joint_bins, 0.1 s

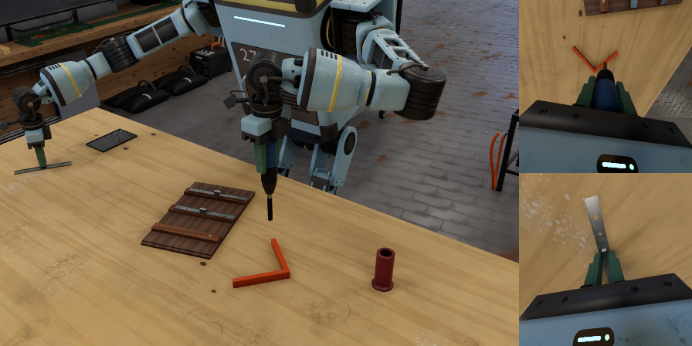R joints 71 45 -49 35 -115 77 16, 529 -581 25, 0 0 -100, -53 -85 0, 13. L joints 97 54 -73 111 87 -100 -34, 450 270 259, 0 0 -100, -100 0 0, 35. Torso joints 470. Base. Camera 1262 930 836, -66 -56 -50, -63 78 -3

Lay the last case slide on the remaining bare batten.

128 128 128 127 128 127 127 30 128 128 128 128 128 128 128 1 128 128 128 128
